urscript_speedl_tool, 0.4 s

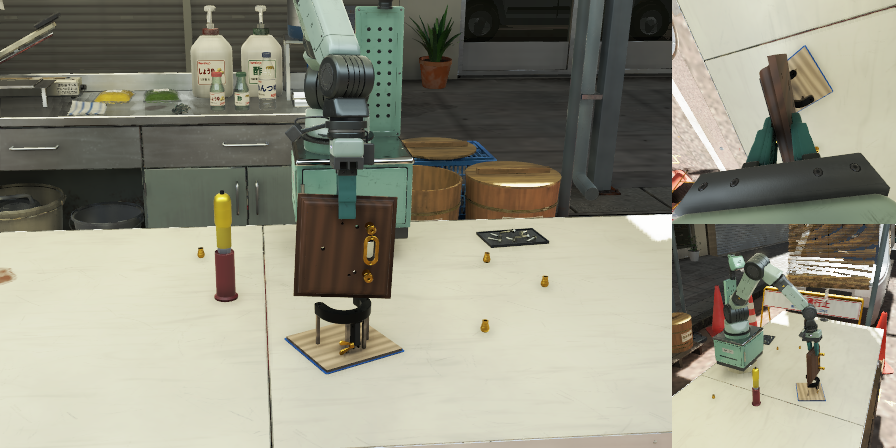R 20 452 1356, 1 98 -20, -7 20 98, 23. Camera 707, 0 33 94, 100 -1 0

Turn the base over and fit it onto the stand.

speedl(in_tool([-0.002, -0.031, 0.005, -0.62, -0.07, -0.74]), a=5)
rq_move(255)
